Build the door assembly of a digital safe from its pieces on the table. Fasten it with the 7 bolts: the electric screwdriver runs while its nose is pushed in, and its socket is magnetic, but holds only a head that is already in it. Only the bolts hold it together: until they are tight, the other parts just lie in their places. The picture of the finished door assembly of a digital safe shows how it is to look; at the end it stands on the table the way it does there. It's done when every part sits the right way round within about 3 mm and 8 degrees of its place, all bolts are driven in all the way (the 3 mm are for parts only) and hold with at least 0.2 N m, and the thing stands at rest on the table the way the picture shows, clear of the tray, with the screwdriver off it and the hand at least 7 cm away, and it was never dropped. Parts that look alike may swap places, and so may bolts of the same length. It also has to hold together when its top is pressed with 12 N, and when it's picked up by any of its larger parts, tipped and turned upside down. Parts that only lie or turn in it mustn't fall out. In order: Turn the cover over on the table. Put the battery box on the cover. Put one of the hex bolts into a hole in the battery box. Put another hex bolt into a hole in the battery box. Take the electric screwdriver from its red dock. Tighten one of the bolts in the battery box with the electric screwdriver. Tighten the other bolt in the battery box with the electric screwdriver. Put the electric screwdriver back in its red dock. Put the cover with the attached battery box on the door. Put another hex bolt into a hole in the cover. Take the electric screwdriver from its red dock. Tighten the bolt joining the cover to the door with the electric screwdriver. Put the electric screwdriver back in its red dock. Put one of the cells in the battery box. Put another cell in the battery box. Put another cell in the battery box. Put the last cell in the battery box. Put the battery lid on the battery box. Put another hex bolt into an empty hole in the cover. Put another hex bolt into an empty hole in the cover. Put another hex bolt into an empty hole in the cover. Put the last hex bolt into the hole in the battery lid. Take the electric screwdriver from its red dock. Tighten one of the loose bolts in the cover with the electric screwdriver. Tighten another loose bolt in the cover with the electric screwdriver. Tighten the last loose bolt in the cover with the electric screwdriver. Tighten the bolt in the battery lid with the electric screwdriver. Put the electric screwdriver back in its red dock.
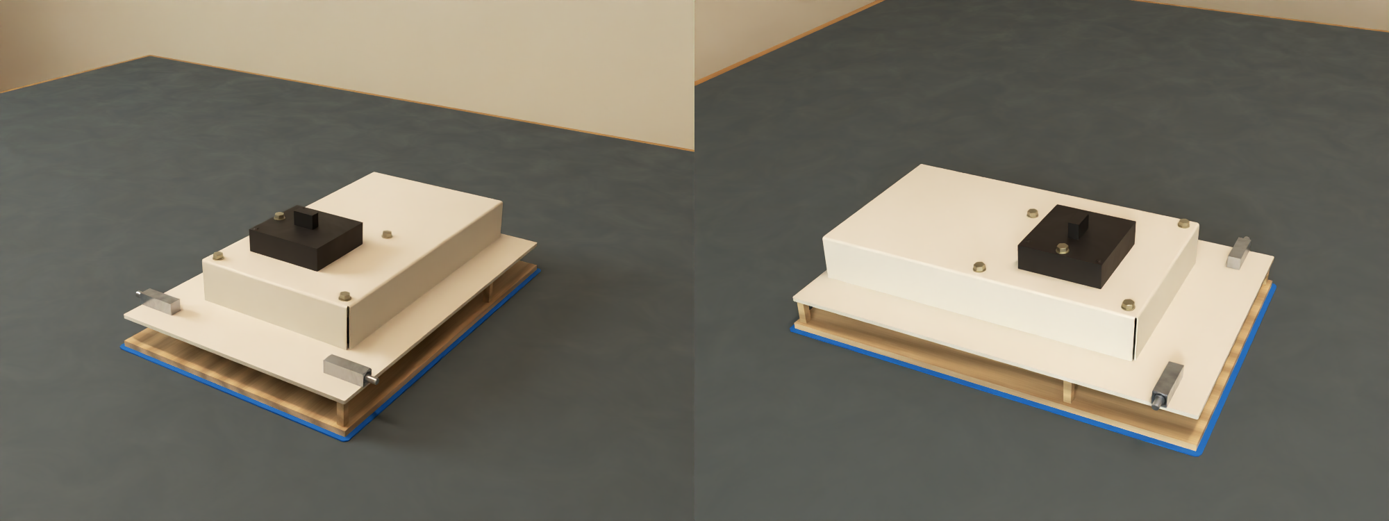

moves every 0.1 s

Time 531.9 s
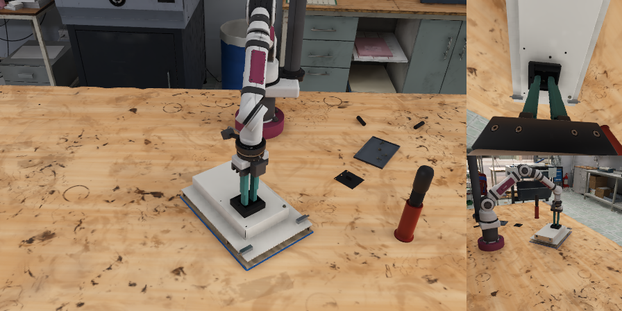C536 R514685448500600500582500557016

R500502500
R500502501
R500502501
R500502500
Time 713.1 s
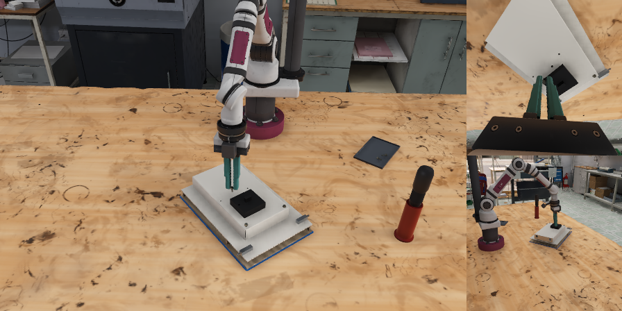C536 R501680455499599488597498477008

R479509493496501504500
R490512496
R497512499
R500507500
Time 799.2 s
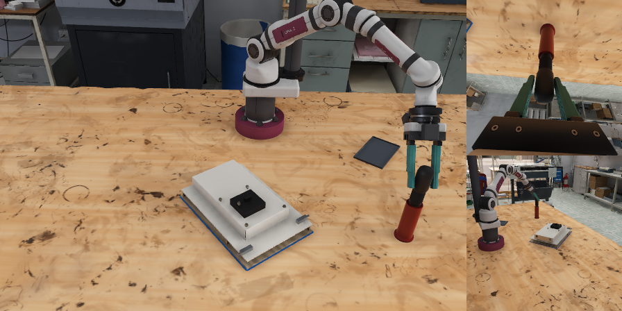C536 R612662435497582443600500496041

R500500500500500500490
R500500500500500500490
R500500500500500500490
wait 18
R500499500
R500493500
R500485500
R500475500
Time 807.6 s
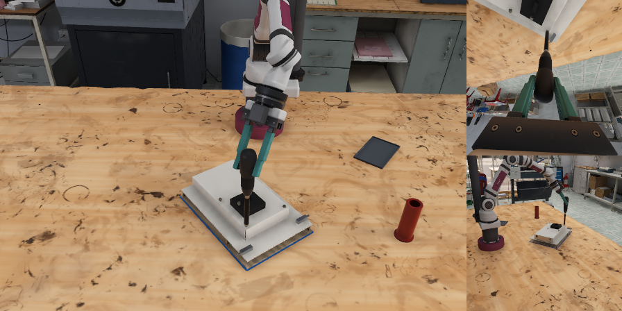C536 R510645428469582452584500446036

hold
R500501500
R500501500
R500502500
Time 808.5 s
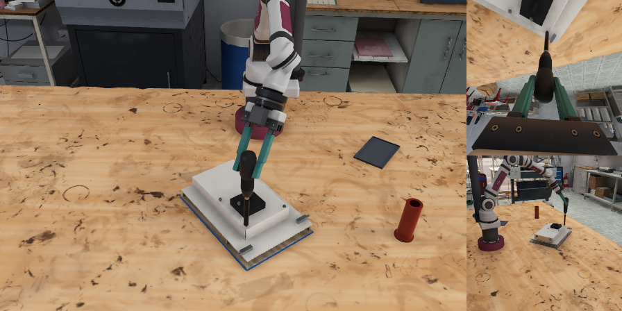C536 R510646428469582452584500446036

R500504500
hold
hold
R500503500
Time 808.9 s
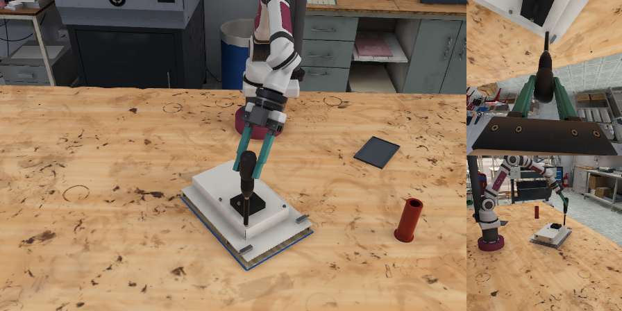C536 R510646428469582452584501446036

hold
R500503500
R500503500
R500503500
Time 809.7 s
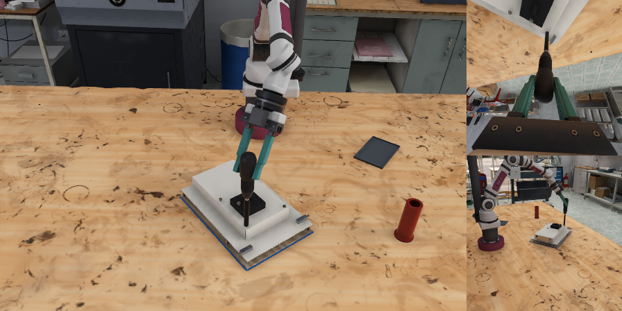C536 R510647428469582452584500446036

hold
R500503500
R500504500
hold
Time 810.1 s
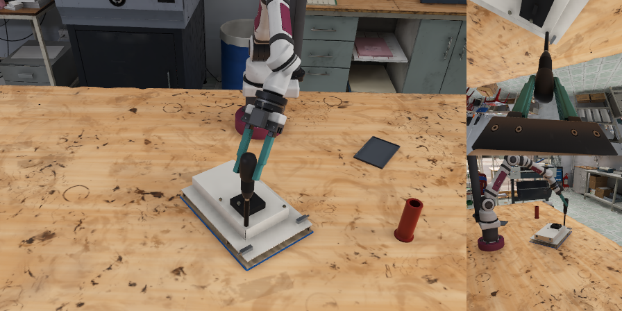C536 R510648428469582452584500446036

R500504500
hold
R500504500
hold
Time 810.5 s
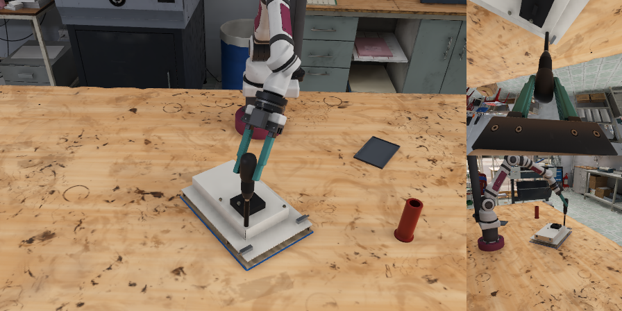C536 R510648428469582452584501446036

R500504500
R500504500
R500505500
hold
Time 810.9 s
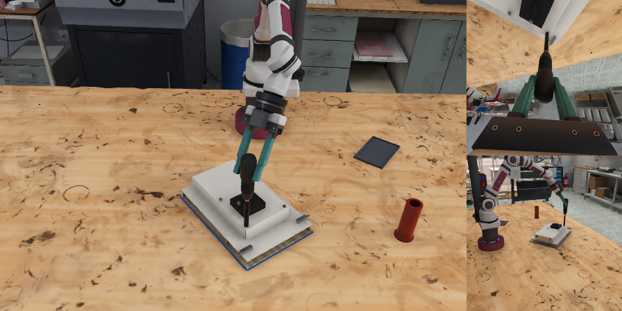C536 R510648428469582452584501446036

R500504499
hold
hold
hold
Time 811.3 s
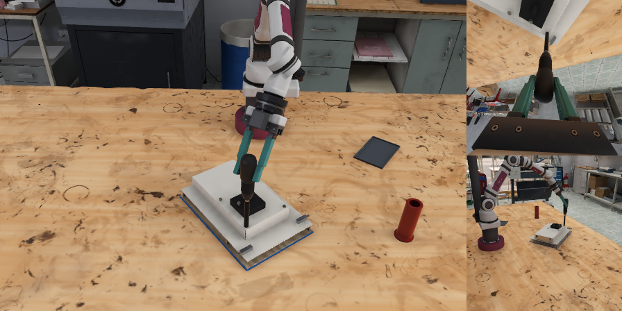C536 R510648428469582452584501446036

hold
hold
hold
hold
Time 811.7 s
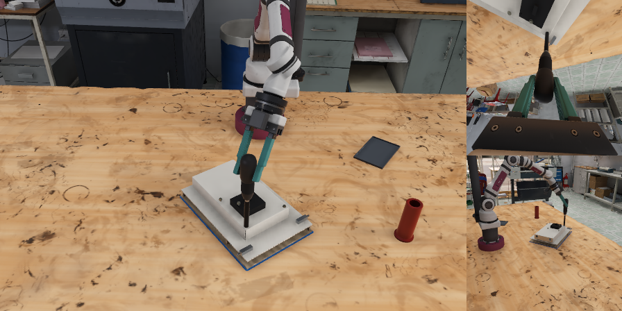C536 R510648428469582452584501446036

hold
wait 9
R500500500
R500495500
R500490500
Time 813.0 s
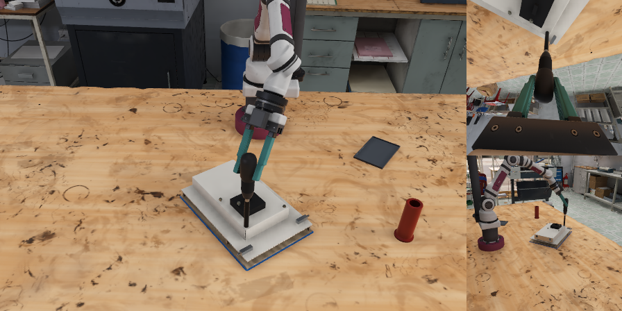C536 R510648428469582452584501446036

R500483500
R498479503500501500500
R493480509500504500500
R486485518499508500500
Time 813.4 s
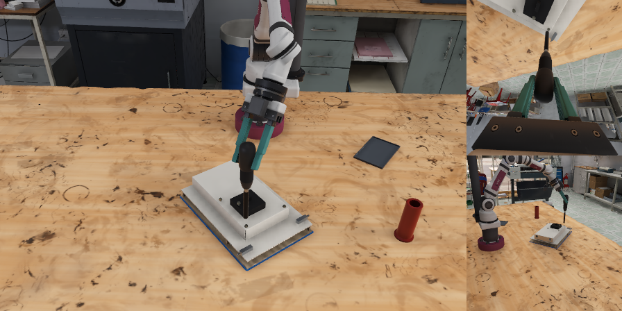C536 R509640430468582453583500444036

R479492527499512500500
R476496532500514500500
R475497534501515500500
R477498532501514501500
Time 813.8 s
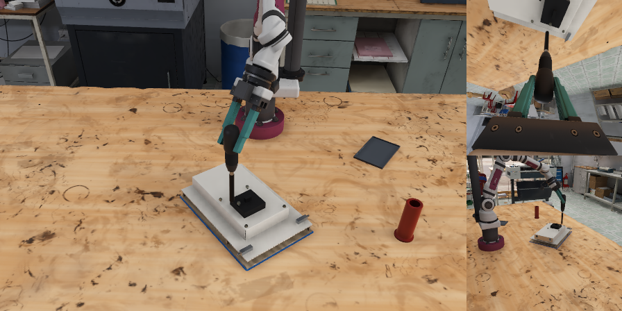C536 R499638443460582459571499430036

R480499529500513501500
R486502521500509500500
R494507510
R498508503501502500500
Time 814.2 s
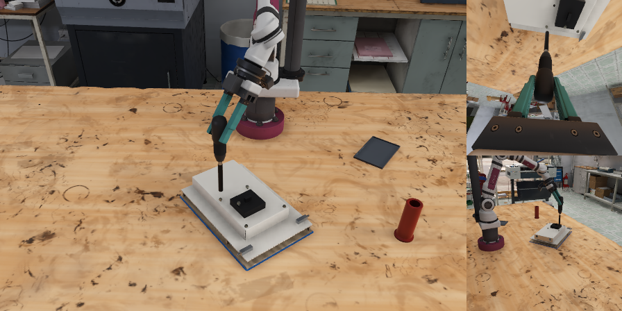C536 R493639452455582464562499421036

R500505501
hold
hold
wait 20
R500500500
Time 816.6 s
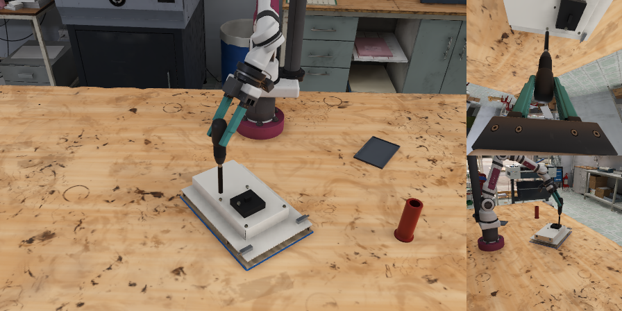C536 R493640452455582465561500421036

R500502500
R500504500
R499504500
R499504500
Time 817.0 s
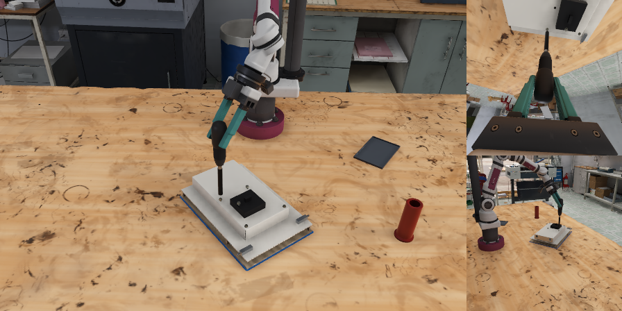C536 R493642452455582465561500421036

R500504500
R500505500
R500505500
R500504500
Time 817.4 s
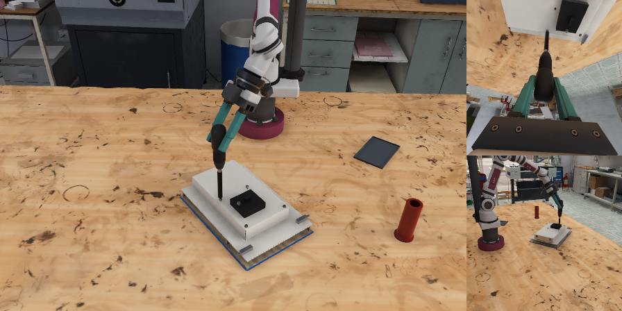C536 R493644452455582465561500421036

R500503500
R500502500
R500501500
R501501500
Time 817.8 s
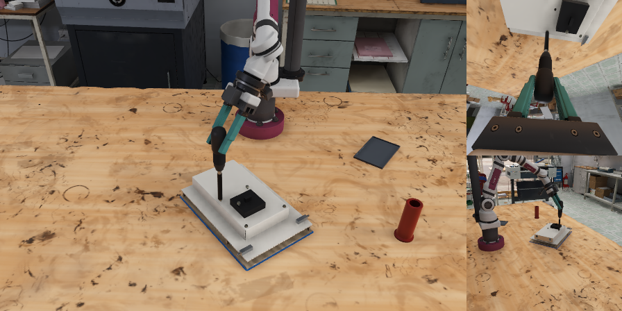C536 R493646452455582465561500421036

R501501501
R500502501
R500503501
hold
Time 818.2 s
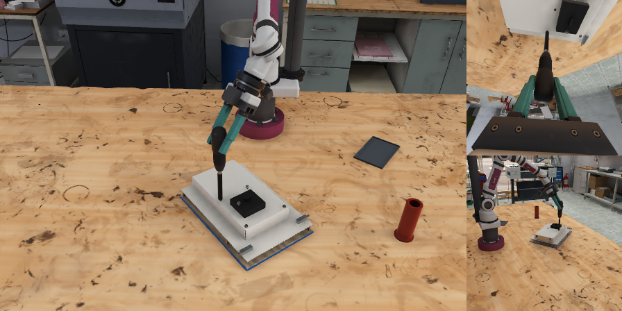C536 R493646452454582465561500421036

R500503500
hold
R500503500
R500504500
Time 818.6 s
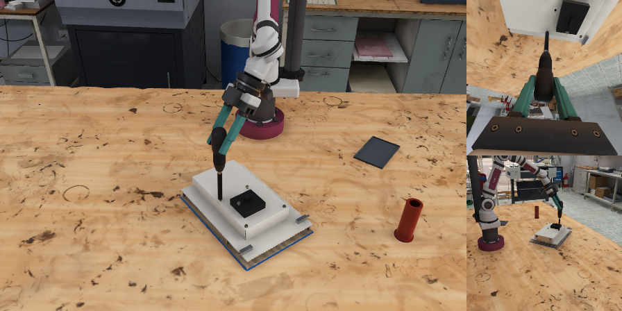C536 R493646452454582465561500421036

hold
R500504500
hold
hold
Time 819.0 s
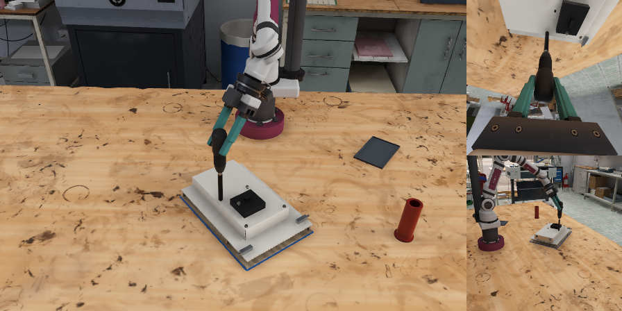C536 R493647452455582465561500421036

hold
R500503500
hold
R499503500
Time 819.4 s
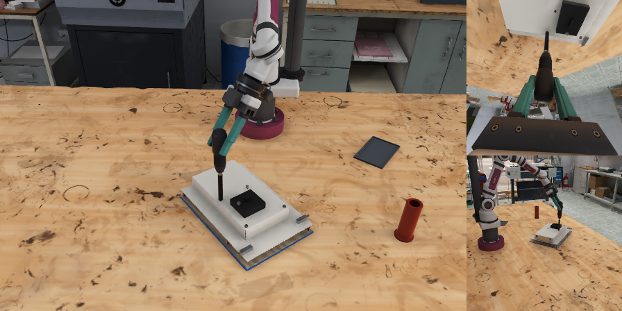C536 R493647452454582465561500421036

R499503500
R500503500
R500503500
R500503500
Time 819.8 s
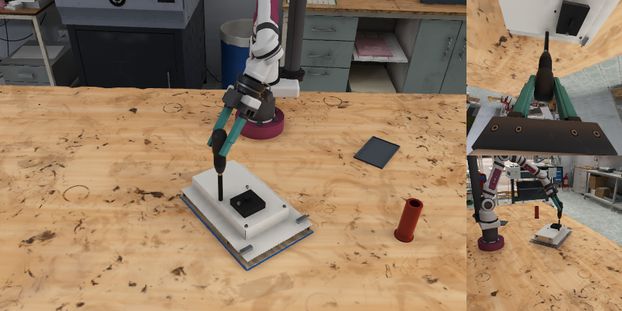C536 R493647452454582465561500421036

R500504500
hold
hold
R500504499
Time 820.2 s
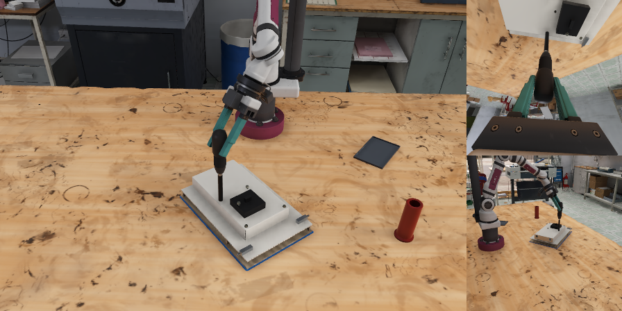C536 R493648452454582465561500421036

hold
hold
R500504500
hold
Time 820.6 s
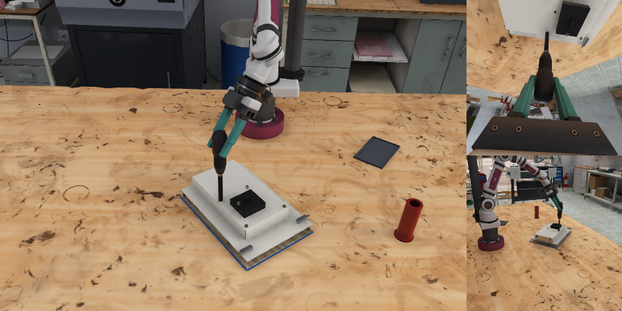C536 R493648452454582465561500421036

hold
R499504500
hold
hold
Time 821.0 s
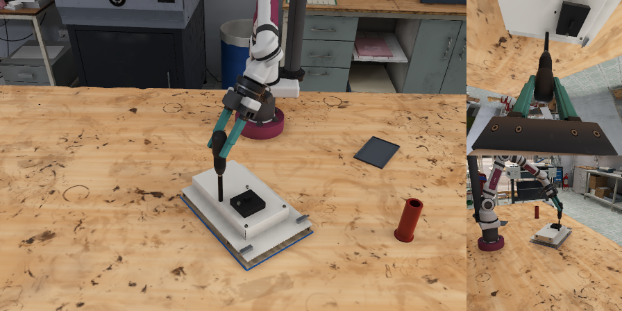C536 R493648452454582465561500421036

hold
hold
hold
hold
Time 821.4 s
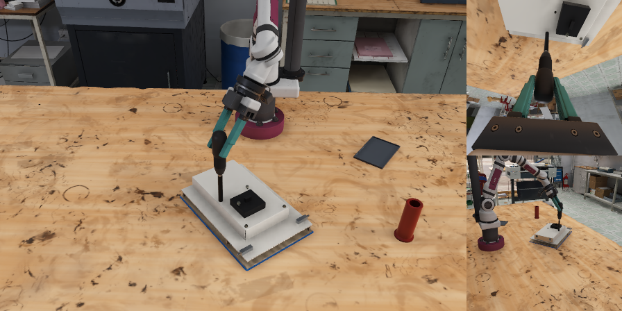C536 R493649452455582465561500421036

hold
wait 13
R500499500
R500494500
R500488500
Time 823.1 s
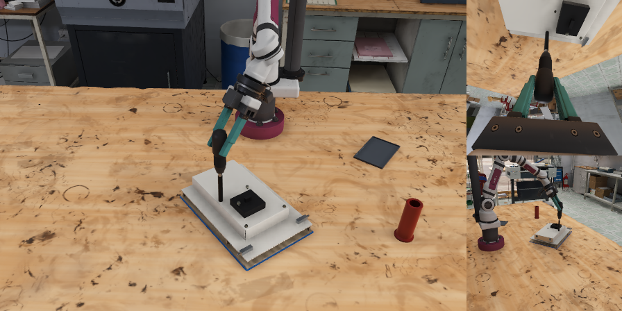C536 R493648452454582465561500421036

R500482500
R505480504
R512481508
R522485514
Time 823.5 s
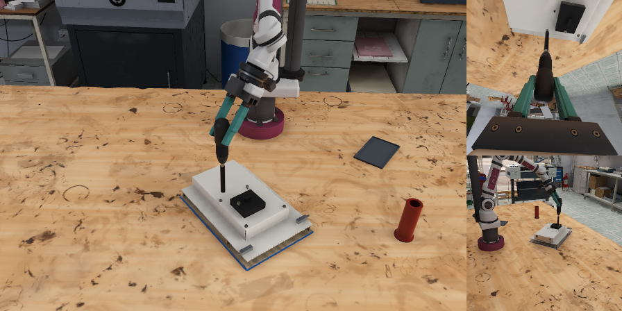C536 R496640454455582465561500421036

R530491520
R532495523
R530498521
R521503514
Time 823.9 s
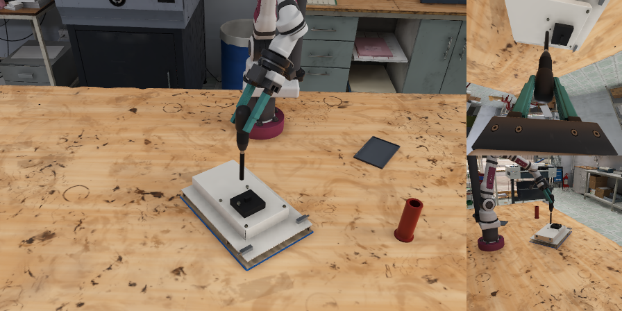C536 R507637461454581464561500421036

R510508507
R504508502500500500500
R501505501
hold
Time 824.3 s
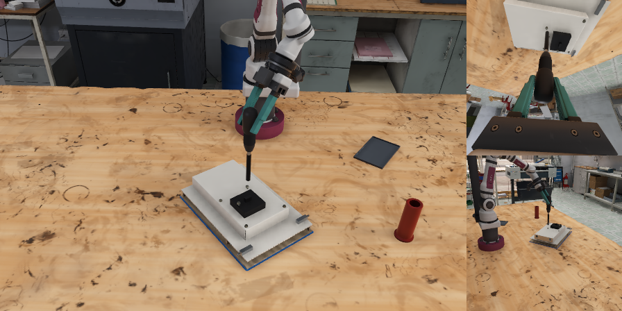C536 R511640464454582465561500421036

hold
hold
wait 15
R500502500
R500504500
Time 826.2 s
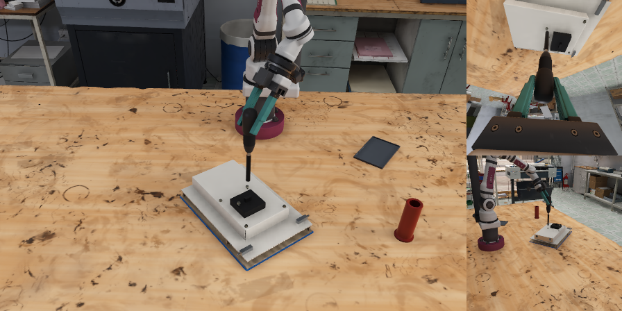C536 R511641464454582465561500421036

R500505501
R500505501
R500505500
R500505500
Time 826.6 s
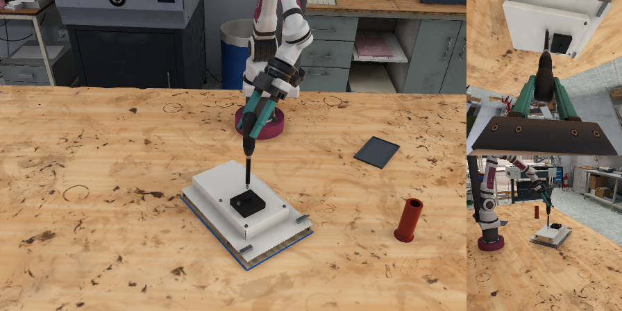C536 R511644464454582465561500421036

R500504500
R500504500
R500503500
R500502500
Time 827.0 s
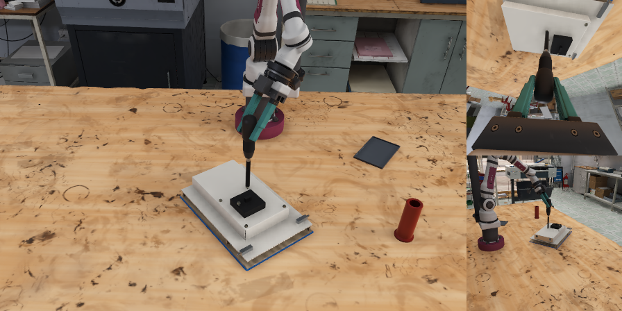C536 R511645464454582465561500421036

R499502500
hold
R500502501
hold
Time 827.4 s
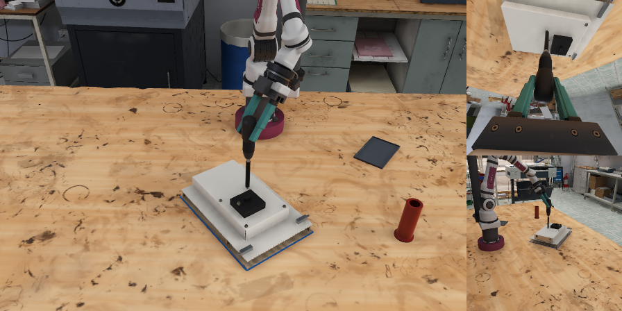C536 R511646464454581464561499421036

R500503500
R500503500
R500503500
hold
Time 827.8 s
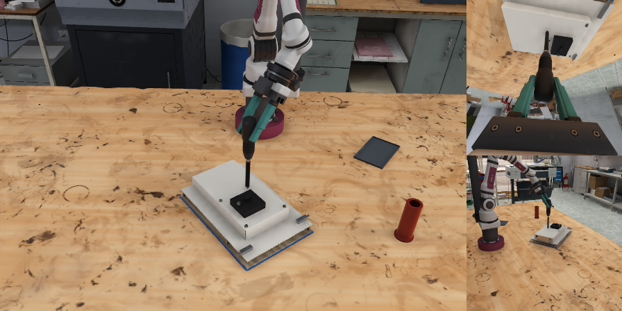C536 R511646464454582465561500421036

R500503500
hold
R500503500
R500504500
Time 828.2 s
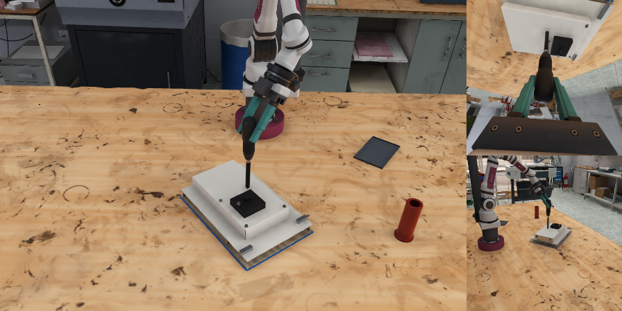C536 R511647464454582465561500421036

hold
R500503500
hold
R500503500
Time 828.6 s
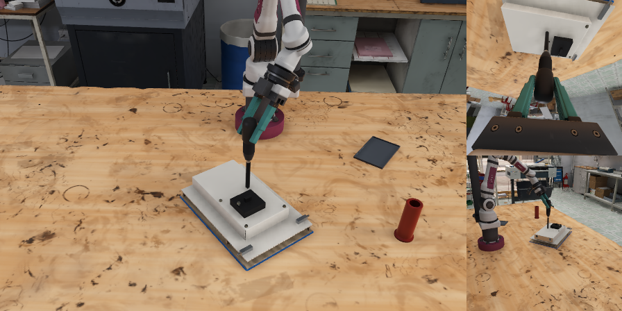C536 R511647464454582465561500421036

hold
R500503499
R500504499
hold
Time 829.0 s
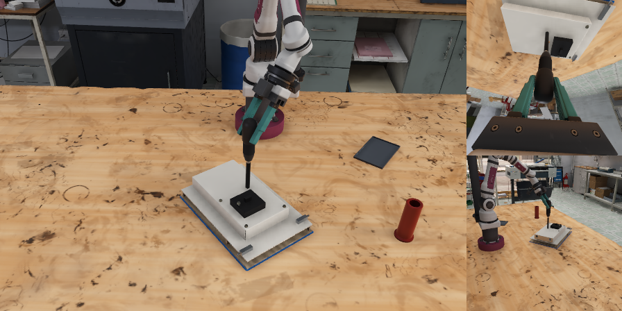C536 R511648464454582465561500421036

hold
R500503499
hold
hold
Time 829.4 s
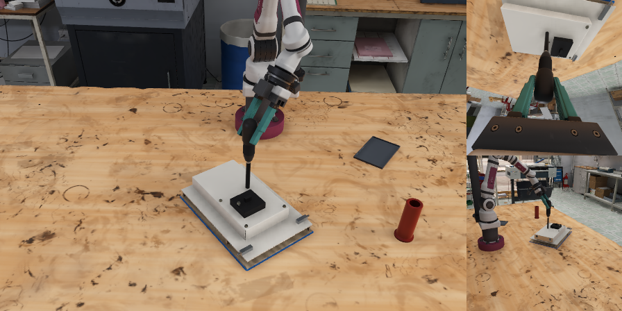C536 R511648464454582465561500421036

R500503500
hold
R500503499
R500504499
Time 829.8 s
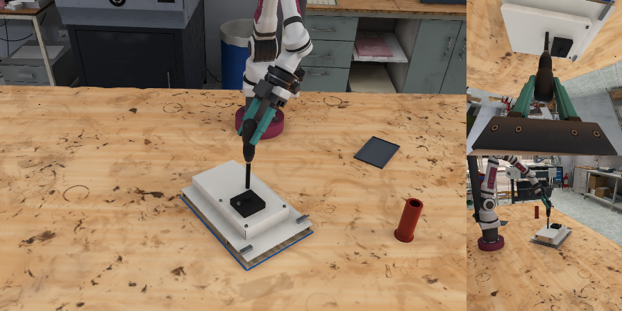C536 R511648464454582465561501421036

hold
R499503500
R499504500
hold
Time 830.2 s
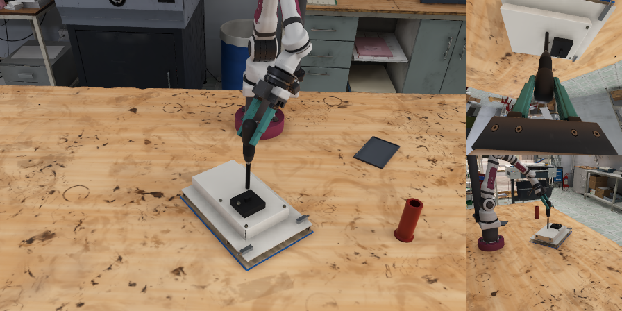C536 R511648464454582465561500421036

hold
hold
hold
hold
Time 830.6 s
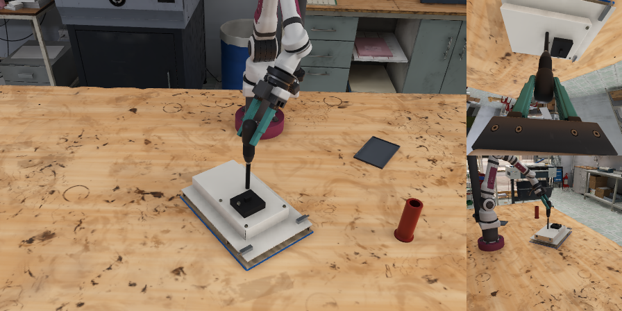C536 R511649464454582465562500421036

hold
hold
hold
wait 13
R500500500
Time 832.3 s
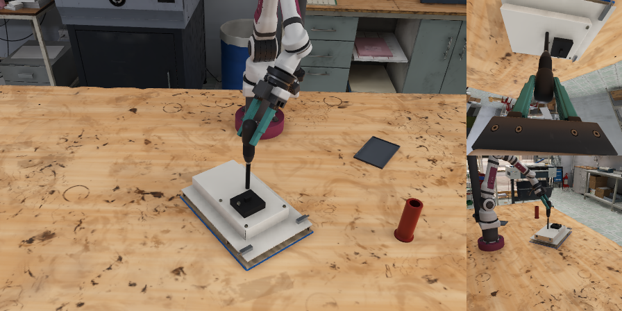C536 R511648464454582465561500421036

R500494500
R500488499
R500482499
R499477494
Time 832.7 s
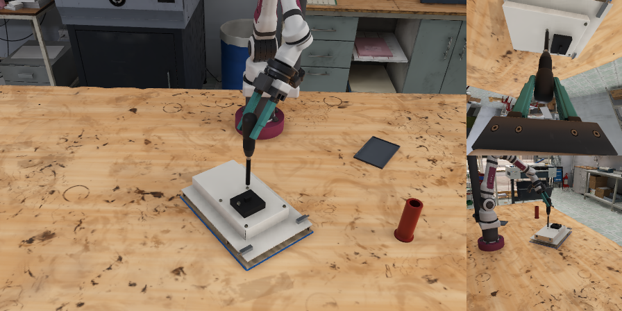C536 R511643464454582465561500421036

R496475487
R493475476
R492476466
R491479463
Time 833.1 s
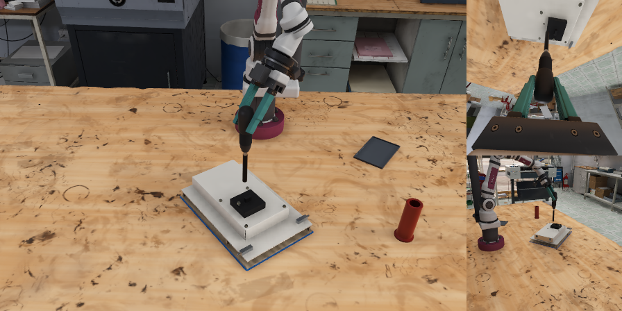C536 R508633453455582466561500420036

R491481465
R493487474
R496497486
R499502494
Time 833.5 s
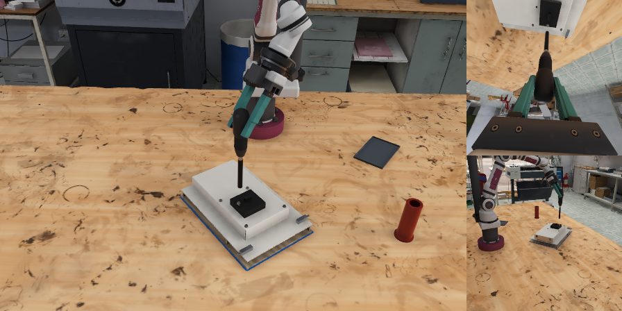C536 R505629444454582465561500421036

R500502497
R500500499
hold
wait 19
R500503500
